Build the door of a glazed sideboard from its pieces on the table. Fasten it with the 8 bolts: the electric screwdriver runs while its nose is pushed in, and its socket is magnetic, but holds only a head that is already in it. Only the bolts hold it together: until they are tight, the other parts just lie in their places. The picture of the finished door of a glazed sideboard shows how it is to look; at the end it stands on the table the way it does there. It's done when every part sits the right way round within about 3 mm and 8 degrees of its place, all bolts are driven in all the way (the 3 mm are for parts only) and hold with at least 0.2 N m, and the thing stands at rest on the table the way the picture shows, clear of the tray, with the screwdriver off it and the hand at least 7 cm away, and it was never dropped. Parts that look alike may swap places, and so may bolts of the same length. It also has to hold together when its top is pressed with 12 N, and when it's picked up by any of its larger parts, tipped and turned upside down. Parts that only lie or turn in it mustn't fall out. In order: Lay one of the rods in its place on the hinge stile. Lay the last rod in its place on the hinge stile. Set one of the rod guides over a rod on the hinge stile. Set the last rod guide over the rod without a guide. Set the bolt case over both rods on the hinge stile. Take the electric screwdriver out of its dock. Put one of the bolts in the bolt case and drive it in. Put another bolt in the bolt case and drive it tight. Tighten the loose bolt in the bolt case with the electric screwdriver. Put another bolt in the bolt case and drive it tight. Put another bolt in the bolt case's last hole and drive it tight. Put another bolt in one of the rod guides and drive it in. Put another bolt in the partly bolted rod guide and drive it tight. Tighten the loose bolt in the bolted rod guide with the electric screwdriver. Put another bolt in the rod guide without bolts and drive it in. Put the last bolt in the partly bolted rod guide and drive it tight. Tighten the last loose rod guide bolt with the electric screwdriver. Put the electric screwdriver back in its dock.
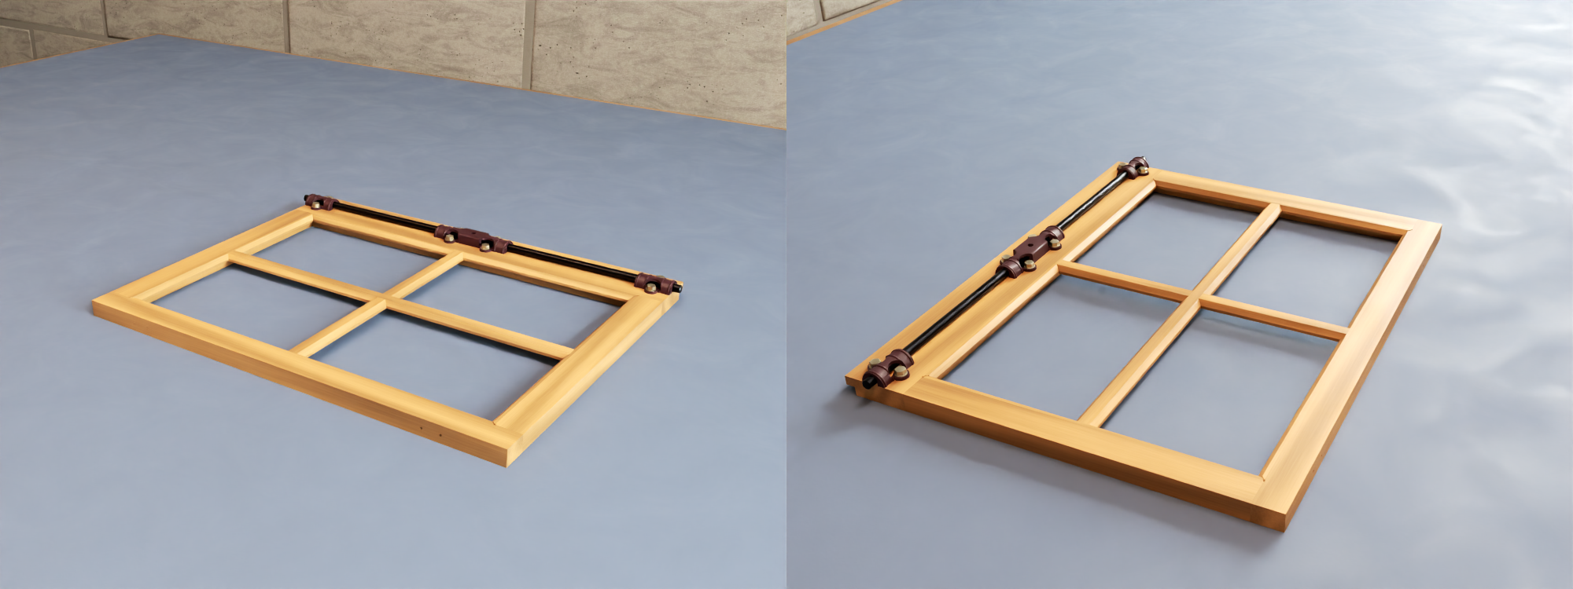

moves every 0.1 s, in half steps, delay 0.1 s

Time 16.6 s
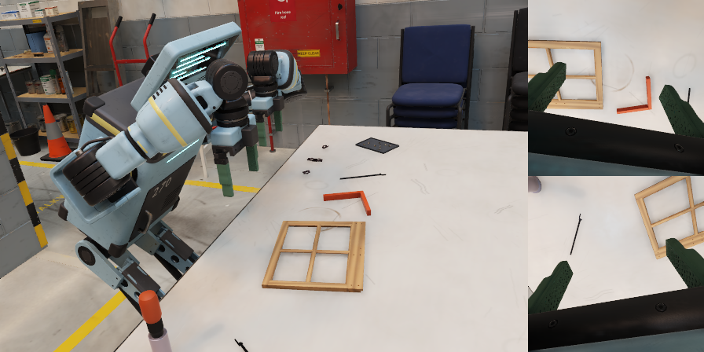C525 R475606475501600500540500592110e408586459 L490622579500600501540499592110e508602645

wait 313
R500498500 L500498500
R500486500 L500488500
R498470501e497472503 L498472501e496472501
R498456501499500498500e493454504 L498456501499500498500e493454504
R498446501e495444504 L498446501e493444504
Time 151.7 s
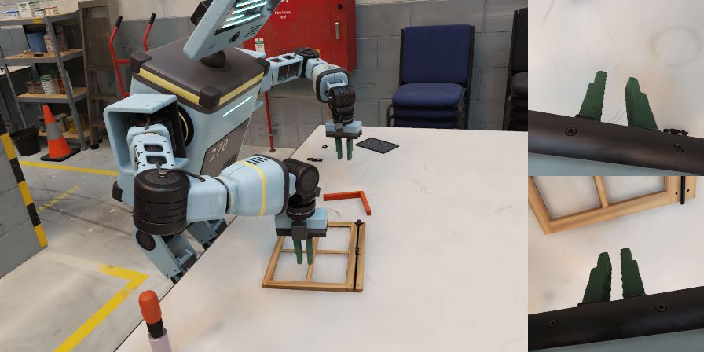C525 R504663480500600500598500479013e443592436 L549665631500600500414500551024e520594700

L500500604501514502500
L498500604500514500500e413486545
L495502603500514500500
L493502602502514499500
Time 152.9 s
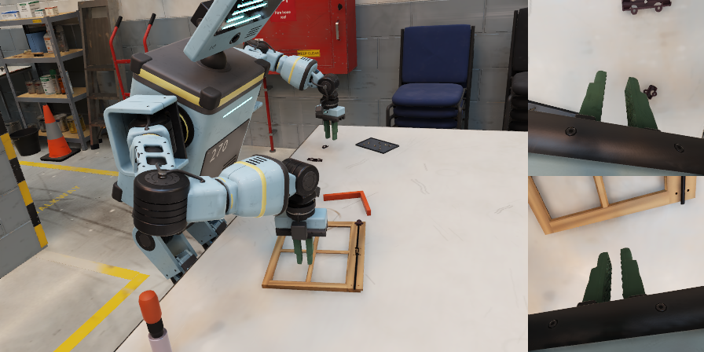C525 R504663480500600500598500479013e443592436 L545674699499600500433500574024e477586715

L498544575500510500500
L498538561502508499500
L499530548502506499500
L499522534502504499500e504510499
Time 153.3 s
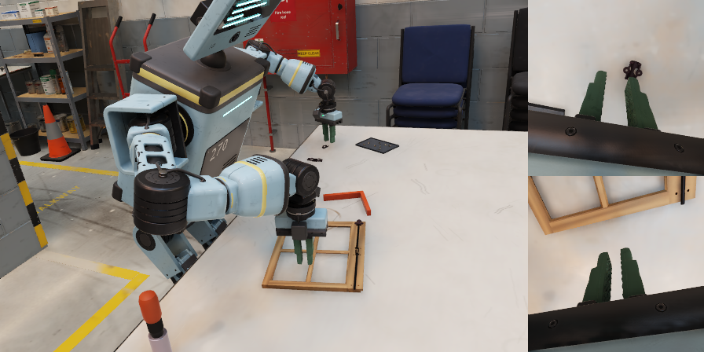C525 R504663480500600500598500479013e443592436 L545682713499600500438500578024e479586715

L498514521500504500500
L499506511500502500500
L499500504
hold
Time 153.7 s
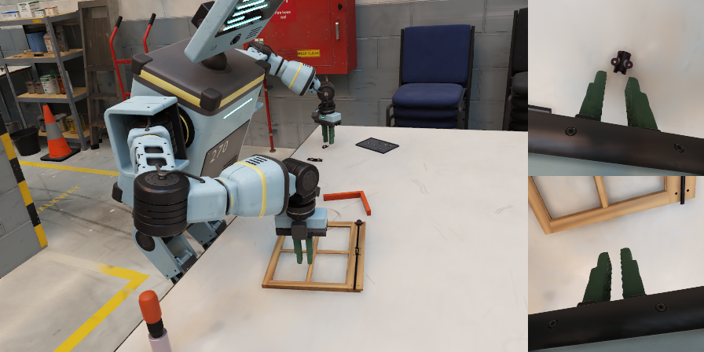C525 R504663480500600500598500479013e443593436 L544684716499600500439500579024e479588715

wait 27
L500504500
L498506499
L498508499
L498510499
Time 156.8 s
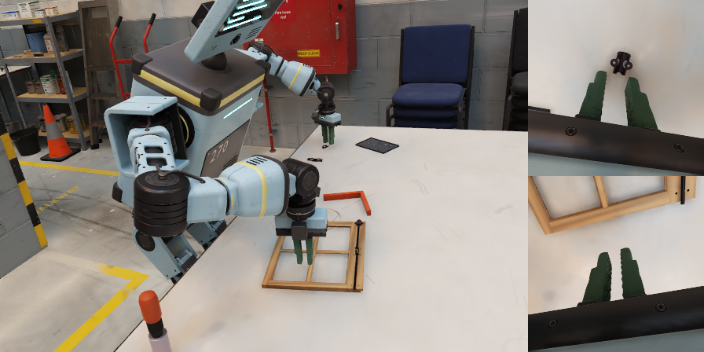C525 R505663480500600500598500479013e443593436 L544685716499600500439500579024e480588715

L498510501
L498508501
L500508500
L500508500
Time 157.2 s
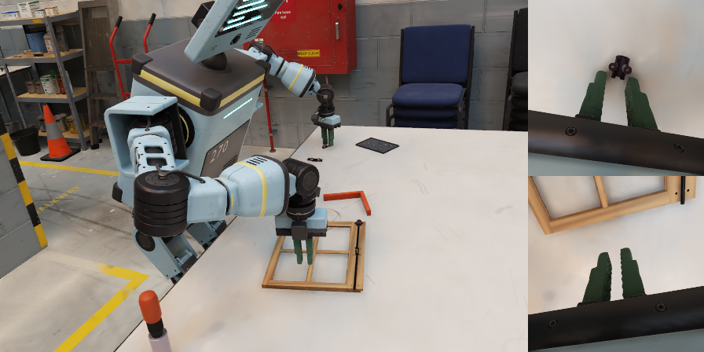C525 R504663480500600500598500479013e443593436 L544687716499600500439500579024e481588715

L500506500
L498504501
L498504501
L501504502
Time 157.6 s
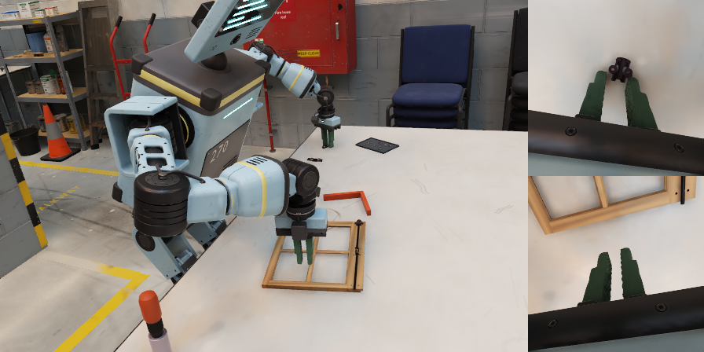C525 R504663480500600500598500479013e443593436 L544688716499600500439500579024e481588715

L501504502
L500500500
hold
hold
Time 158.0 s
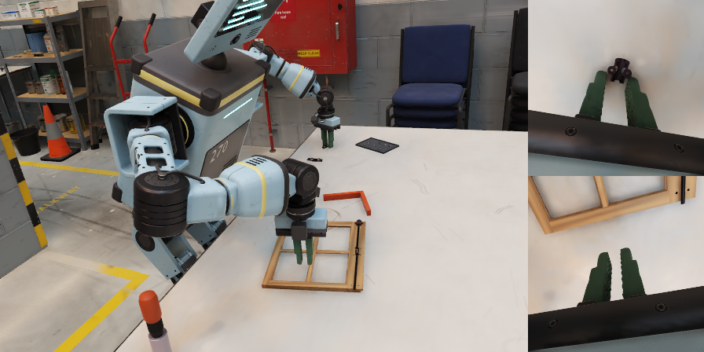C525 R504663480500600500598500479013e443593436 L543689716499600500439500579024e481588715

hold
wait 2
L500500500500500500495
hold
L501500502500498500495
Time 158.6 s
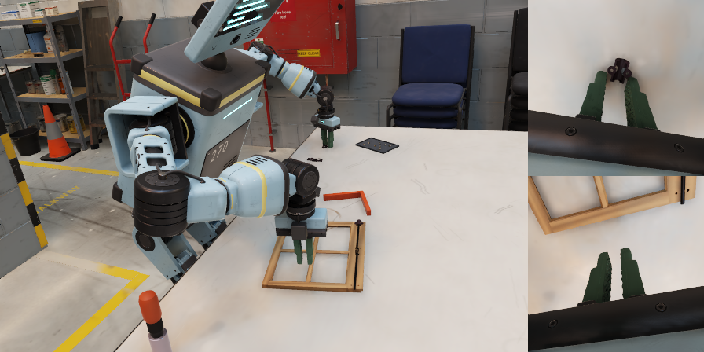C525 R504663480500600500598500479013e443593436 L543689716499600500439500579019e481588715

L501500502500498500495
hold
L499500498500500500495
hold
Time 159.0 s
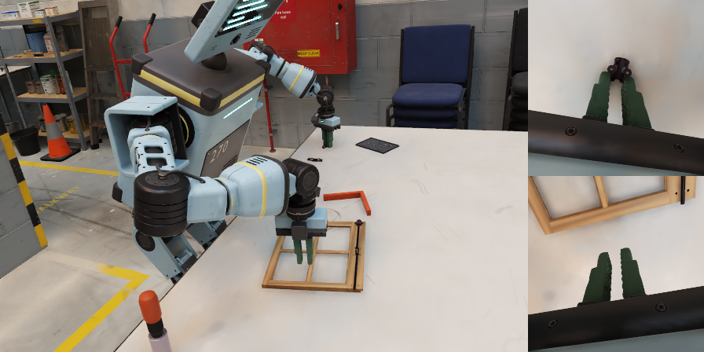C525 R504663480500600500598500479013e443593436 L543689716499600500438500579015e481588715

L500500500
hold
L500494500
L500486500
L500484500
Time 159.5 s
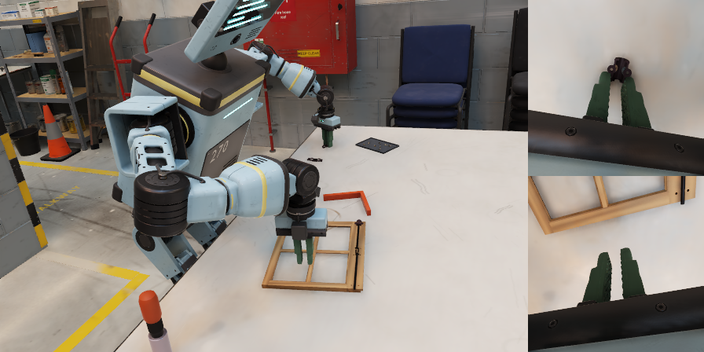C525 R505663480500600500598500479013e443593436 L543687716499600500438500579015e480588715

L500486500
L500486500
L499490498
hold
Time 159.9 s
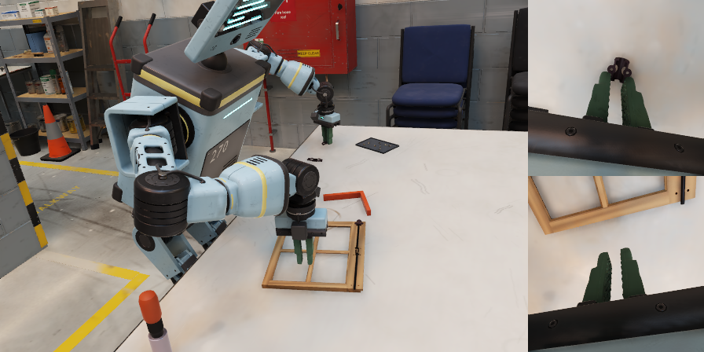C525 R504663480500600500598500479013e443593436 L543684716499600500438500579014e479587715

L500498500
hold
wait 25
R500500500500500500511
R505500503503496495500 L502498491504498501500
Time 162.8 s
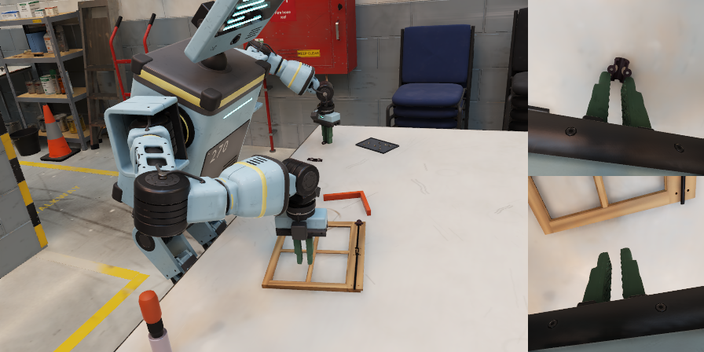C525 R504663480500600500598500479017e443593436 L543684716499600500438500579014e479587715

R512500507505492488500 L504494478508492500500
R524500512511484478500 L504488455515484502500
R537500521516476469500 L502480431520476505500e522498498
R543498528523472463500 L499476415527468507500
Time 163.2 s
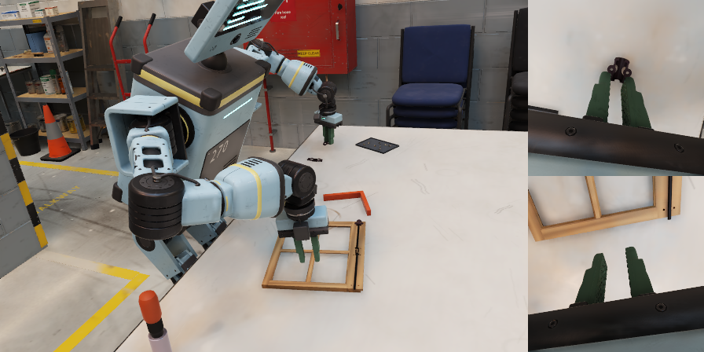C525 R510663483515598509598486490024e439594435 L544681706497599511430490570015e482585715

R546496531528470459500 L498474409529464509500
R544496533533472460500 L497478407528462511500
R543492536536474463500 L497480405528462511500
R543492536539476467500 L497484405528460513500
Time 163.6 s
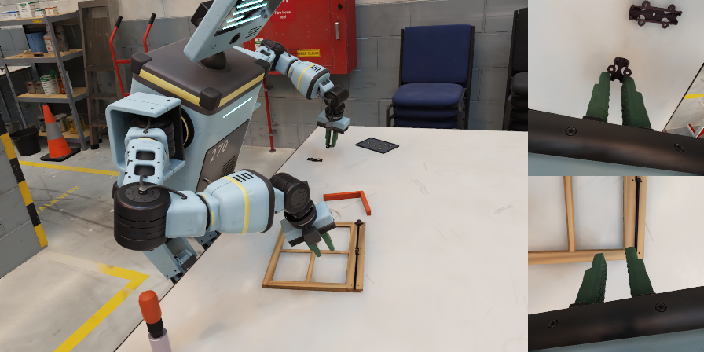C525 R519662491538585536591458504024e433599434 L544676686485594530415472544015e498589711

R541492536540478470500 L496486404527458515500
R541492536541482474500 L497488399526458518500
R544492538543484476500 L496486393524458520500
R541492534545486481500 L494486390522456521500e599534423
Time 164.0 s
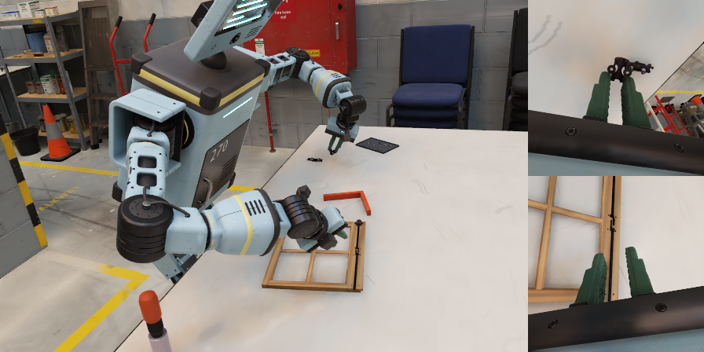C525 R529660499545561565580440500024e434608436 L543673663462583540411455509014e522597699

R538490531544486486500 L492486388522456521500
R536490532542488488500 L494484390520456521500
R536492532544492494500 L495482391518454522500e564522422
R537492529541494499500e540556533 L497482391517452522500
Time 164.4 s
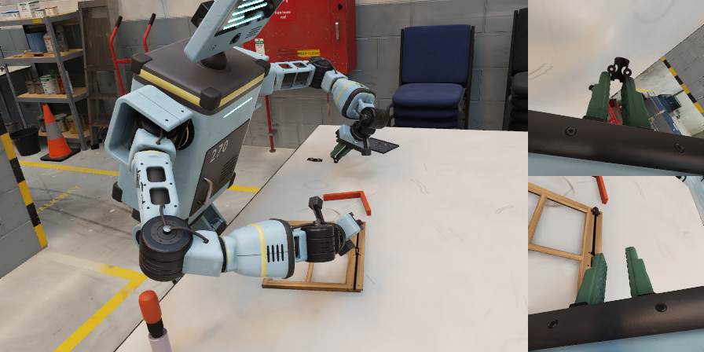C525 R537658506542532585576436486024e441623442 L541669639436569535423443471014e539603681

R536492525540494501500 L500482388515452525500
R534490524537496506500 L502480387513452525500
R530498527532498510500 L502480387511452524500
R530496535525498508500 L502480385509450525500
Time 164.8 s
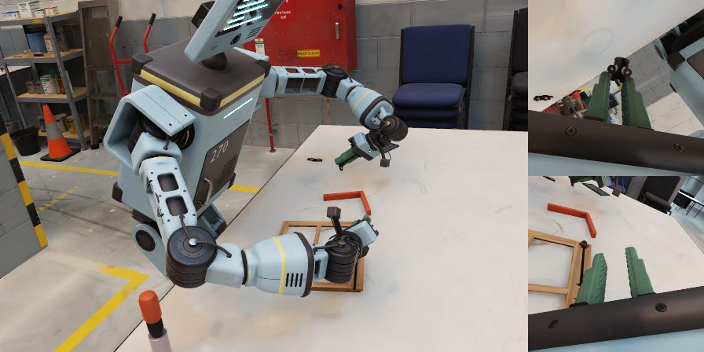C525 R545657511539509592579446472024e450632449 L542664613415551514451436441014e547608665

R529500544517498508500 L500484386509448525500
R525502545508500506500 L500486388507448525500
R520502542 L502482387505448526500
R513502532 L503480389505446526500e500518479
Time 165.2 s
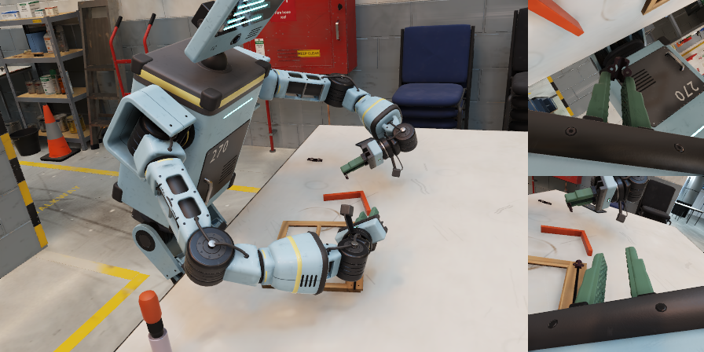C525 R550657521538503593581451468024e456636455 L542660588408534482490434426014e549614656

R508500521 L505476391503446524500
R503500512 L507476388501446525500
L506478384501444525500
L508480386500444523500
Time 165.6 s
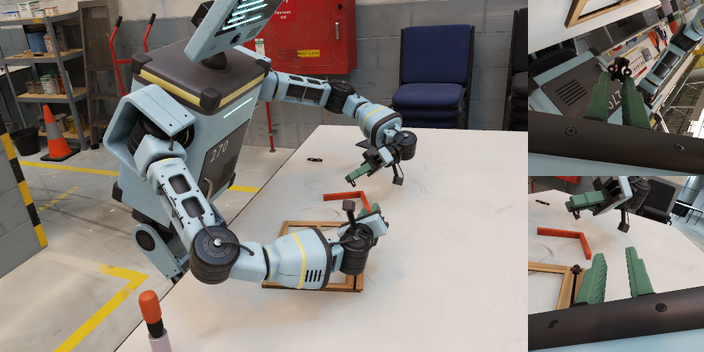C525 R551657524538503593581451468024e457637457 L543655563417517446533438429015e549619653

L513482391498444521500
L516484398497446519500e492524500
R500500500502500499500 L514486407497450519500
L513490420498458515500
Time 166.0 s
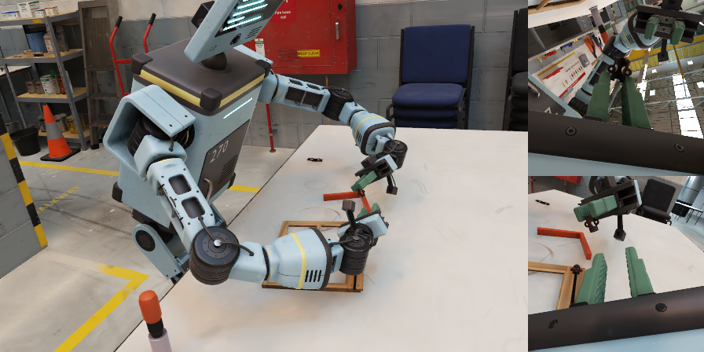C525 R551657524538502593581451468024e457637456 L546651539442504418567446450014e547625651

L512492437499466511500
L507494459498476507500
R500500500 L504498476499484502500
L501498489
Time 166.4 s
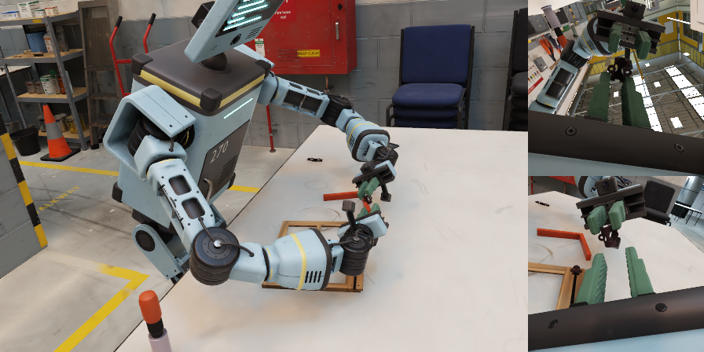C525 R551657524538502593581451468024e457637457 L548650529459500409579450464014e545629649

hold
L500500500
hold
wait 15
R502500506e503492497
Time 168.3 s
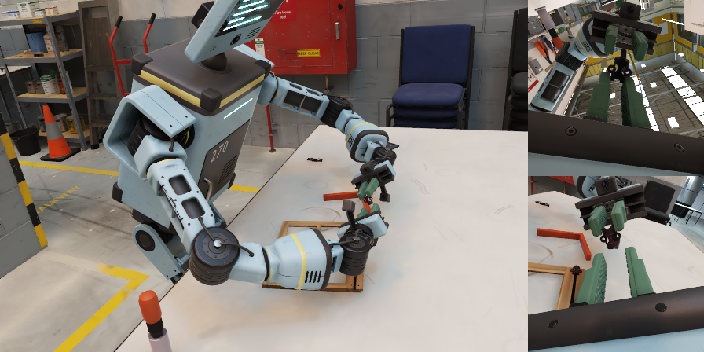C525 R551657524538502593581451468024e457637457 L548649529459500409579450465014e545629649

R502500514498502501500
R502500516
R504500515
R504500515
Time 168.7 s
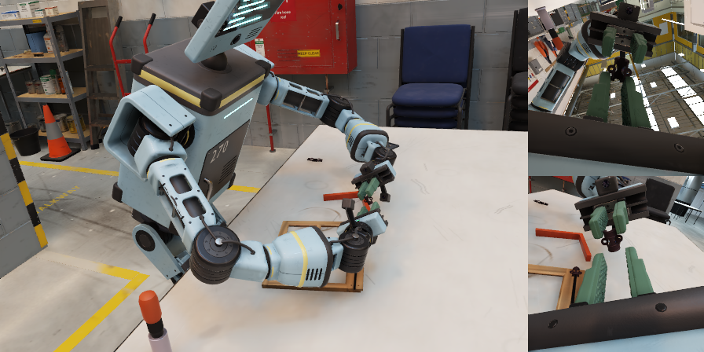C525 R552657527539503592581451468024e458637457 L548649529459500409579450465014e545629649

R505500511
R502500508
hold
hold
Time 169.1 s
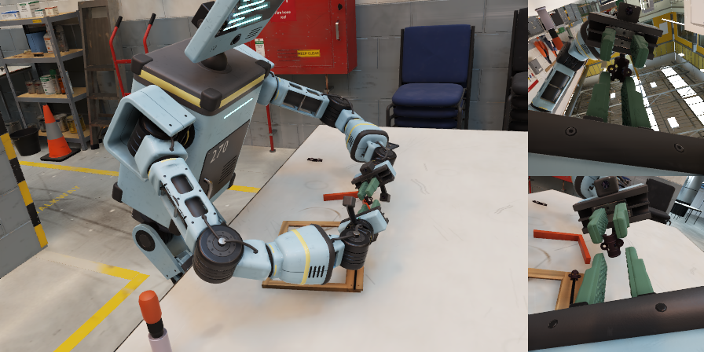C525 R552657529539503592581451468024e459637457 L548649529459500409579450465014e545629649

R500500500500500500495
hold
R502500499500500500495
R500500500500500500495
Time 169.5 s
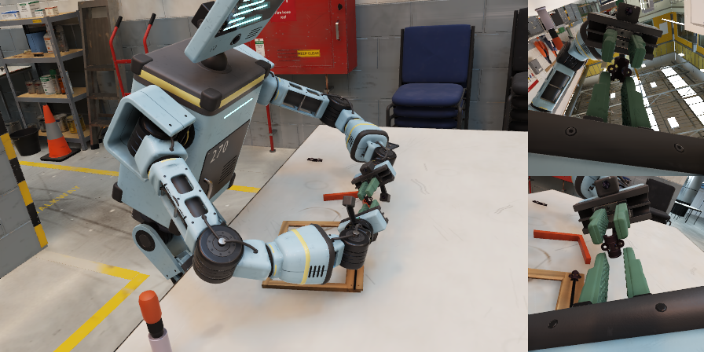C525 R552657529539503592581451468017e459637457 L548649529459500409579450465014e545629649

R500500500500500500495
L500500500500498500500
hold
R500500500500500500495
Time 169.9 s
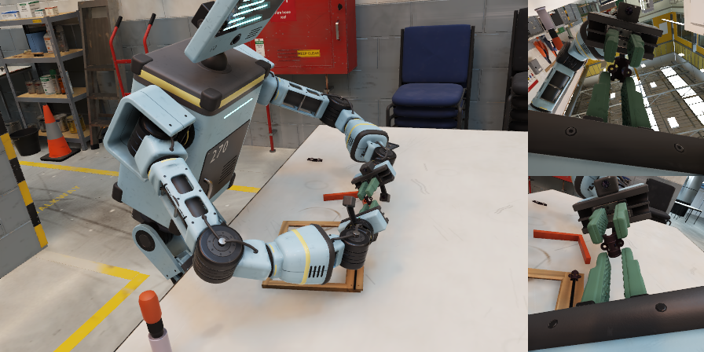C525 R553657529538503592581451468015e459637457 L548649528460500408579450465015e545629649

hold
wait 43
L500500500500500500514
L500500500500500500509
hold
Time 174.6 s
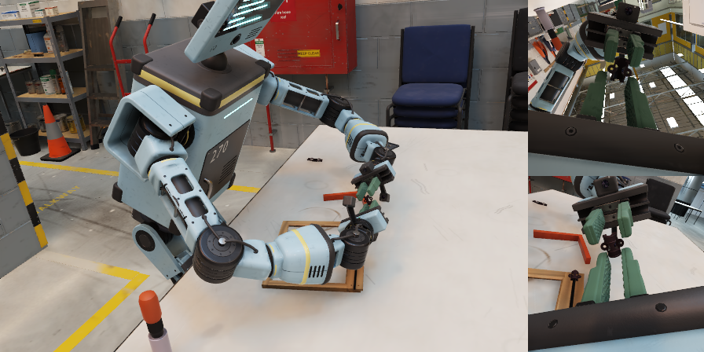C525 R553657529539503592581451468015e459637457 L548649528460500408579450465026e545629649

hold
R499500498 L501500504
R498502494495500497500 L506502513
R494506487490500494500 L509502526499502498500
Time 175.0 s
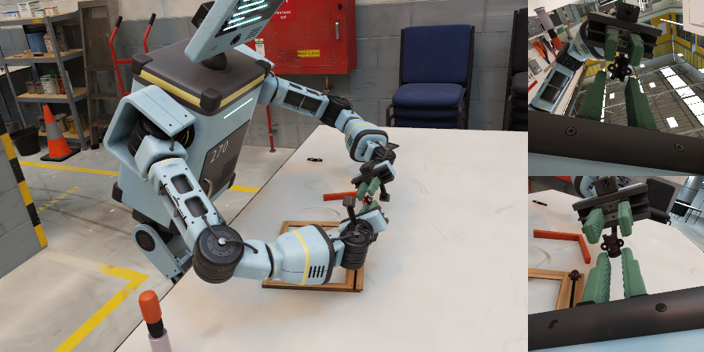C525 R552657528539504592581450468015e459637457 L548650530460500408579450465024e545629650

R490512478481502493500 L513504548502504493500
R488516470475502490500 L516506566505506486500
R486518464469502492500 L508510573510510475500
R487522460464504496500 L497512573515514465500
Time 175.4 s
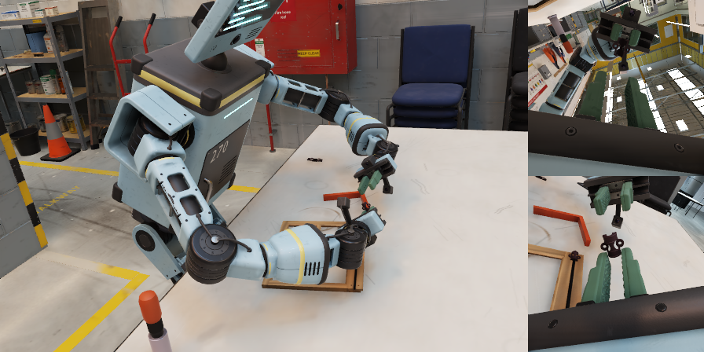C525 R550660522541518590577440477015e456632452 L551651543456509410571443460024e545624659

R485526454460506499500 L496512576520514461500
R483526453459508501500 L500514577523512463500
R483526453456508506500 L501516579527510463500
R485526452457510510500 L501516579530508465500e491432550
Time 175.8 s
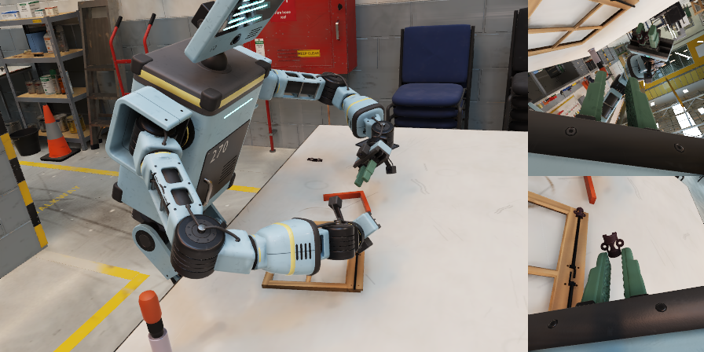C525 R546666512545545577577436493015e452620444 L550654560455537419549434443024e544611671

R485524452458512514500e510410476 L503516580534504466500
R482522451457514518500 L505516579537502467500
R482516451458516522500 L505516579539502469500
R481518453460518528500 L506518581544500471500
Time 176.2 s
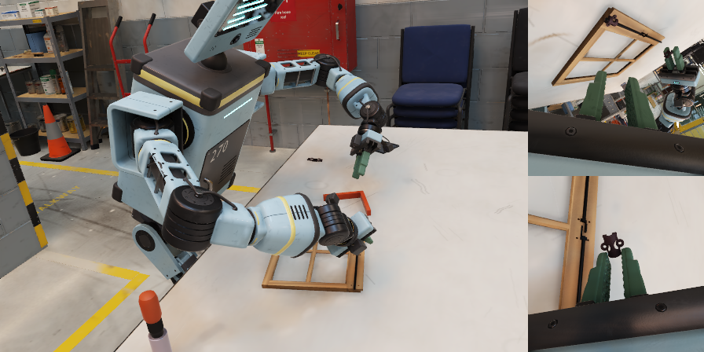C525 R543671501544572554584446504015e455600440 L551658578467567434531442425024e540597681

R480514451461522531500 L508516581546496473500
R478512450463524533500 L508516583549492474500
R478516450464526537500 L504516584550490478500
R478520450467528540500e539480522 L502514582550488480500
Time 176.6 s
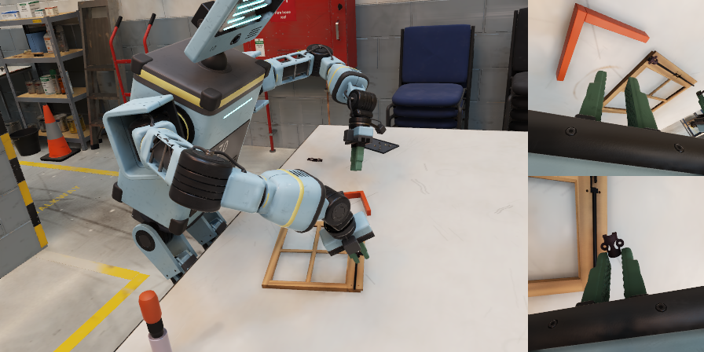C525 R538674490530592524595469500015e463585444 L553662597485591462527466410024e535591687

R481524455473526538500 L502510574547488483500e497486503
R481526462479524535500e535508521 L502506566542488486500
R486522471485522527500 L504502553533488491500e503486495
R482526480489516522500 L500506544528490495500
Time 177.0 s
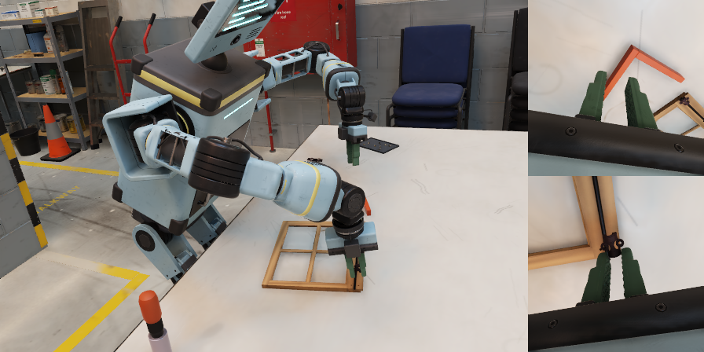C525 R533680481507600504599493485015e470586449 L553664611498600491533492406024e534589688

R494506485494510514500 L501500527517494495500
R492512492497506511500 L497506518512496499500
L498500509
R498500501498502501500
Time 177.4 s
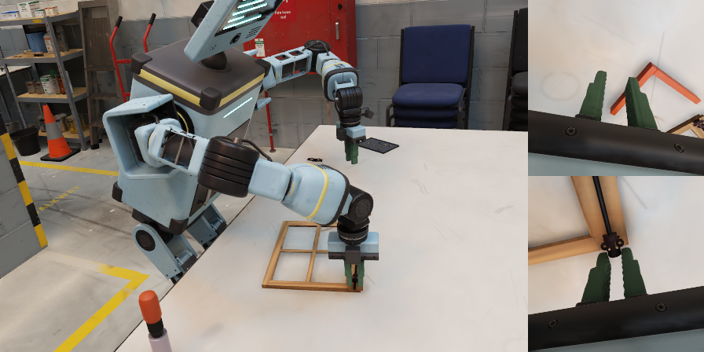C525 R532681479500600500598500480015e473586451 L553664616500600500537500407024e535588688

hold
hold
hold
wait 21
R500504500
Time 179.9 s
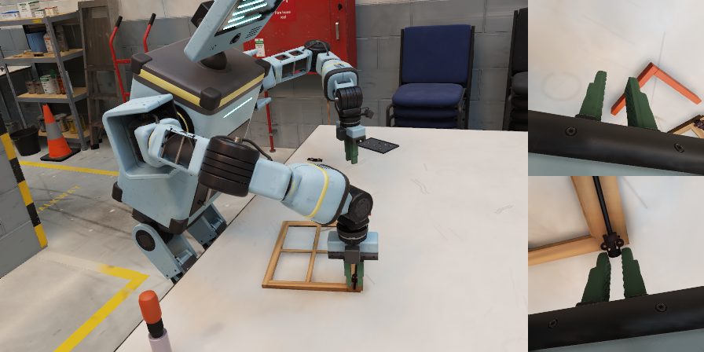C525 R532681479500600500598500479015e473586451 L553664616500600500536500407024e535588688

R500506500
R498508501
R498508499500502500500
R498508501
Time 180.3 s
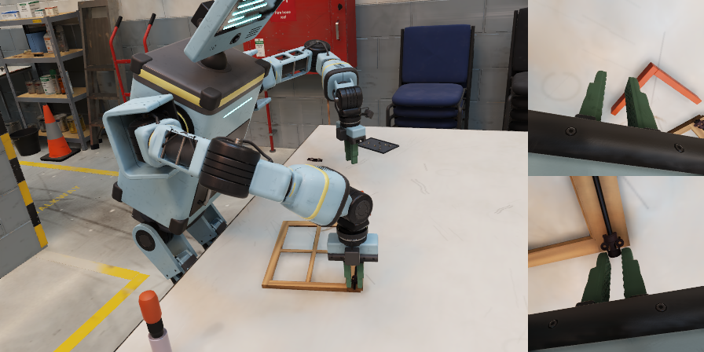C525 R532683479500600500598500479015e473587451 L553664616500600500536500407024e535588688

R500510500
R500510500
hold
R500502500
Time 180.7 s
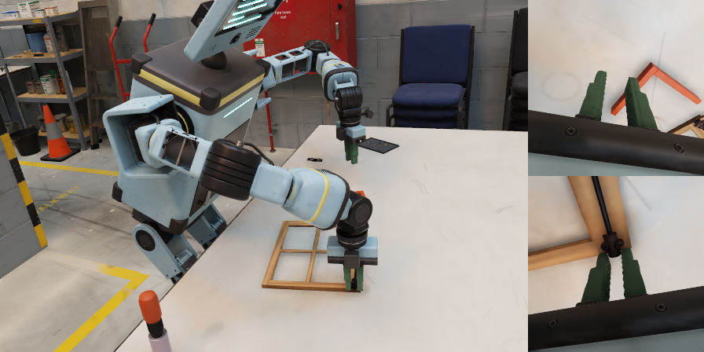C525 R532685479500600500598500478015e474588451 L553664616500600500536500407024e535588688

R500504500
R500506500
R499504498
R499504498
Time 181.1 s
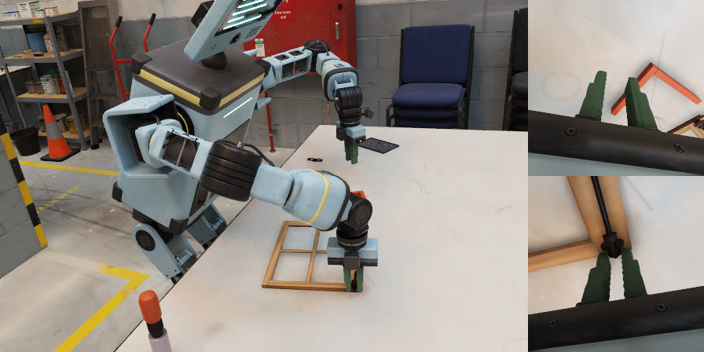C525 R532685479500600500598500478015e474588451 L553664616500600500536500407024e535588688

hold
R500504500
R500500500
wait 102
R500500500500500500514
R500500500500500500508
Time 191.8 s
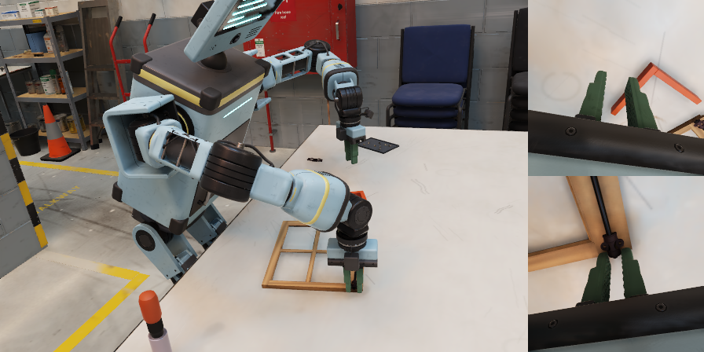C525 R532686479500600500598500478015e474588451 L553664616500600500536500407024e535588688

hold
hold
R500498500 L499500502
R500486500 L497502511500504500500
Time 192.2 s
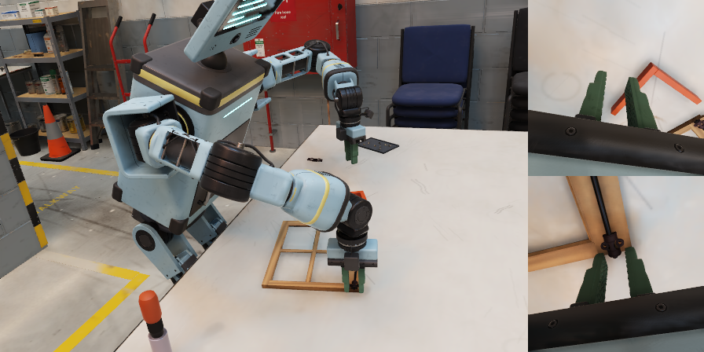C525 R532686479500600500598500478023e474588451 L553664616500600500536500407024e535588688

R491470498500496500500 L493508527500510500500
R462458492500482500500e457484470 L485514552500518500500
R436454485500468500500 L481520574500524500500
R416462480502458499500 L478524587500528500500
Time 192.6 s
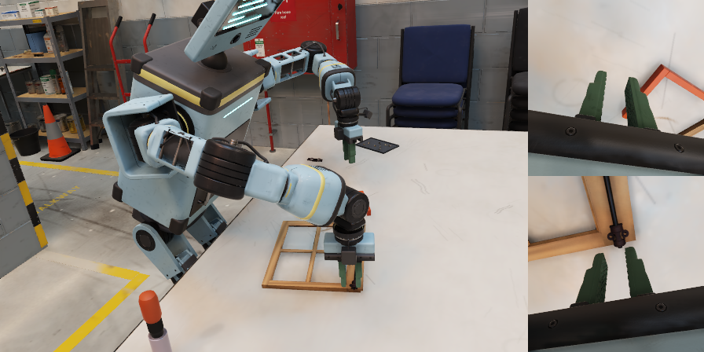C525 R526678478500600499599499488023e465584445 L551666624500600500527500404024e526590696

R404470477501454502500e407490455 L478526593500530500500
R403470479501452502500e397506456 L477524591500530500500e405522555
R407468480500452500500 L473524590500530500500
R416470482501456502500 L470522595502530499500
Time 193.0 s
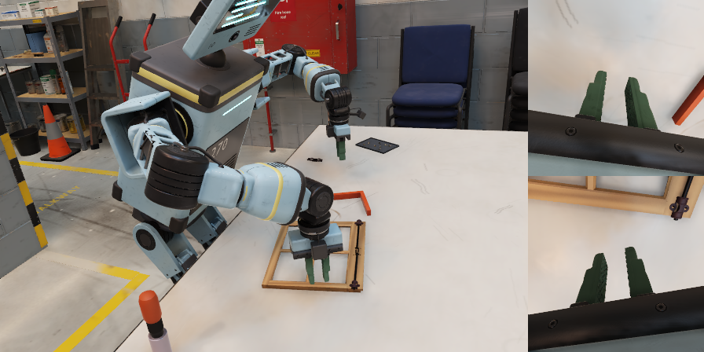C525 R506672473501600500597499523023e443584436 L546672645500600500504500400024e504595709

R431468484500462500500 L469512598502530499500e391512534
R443478489501470502500 L461514594500530500500
R458482491499476502500e445514495 L455512585500530500500
R473486491498484501500 L450512582502530499500e399496509
